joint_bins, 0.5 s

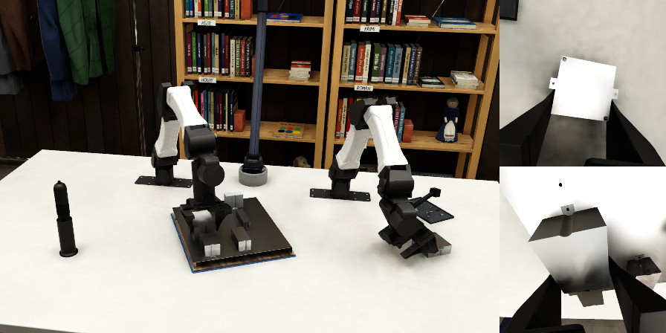R joints 30 34 75 56 92 5, 437 -80 50, 22 10 -97, -42 91 0, 69. L joints -18 30 99 54 120 -81, 365 529 24, -21 46 -86, 90 44 2, 75. Camera 1689 208 791, -91 -12 -40, -14 99 2

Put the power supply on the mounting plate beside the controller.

128 128 128 128 128 128 235 126 133 126 129 127 128 253
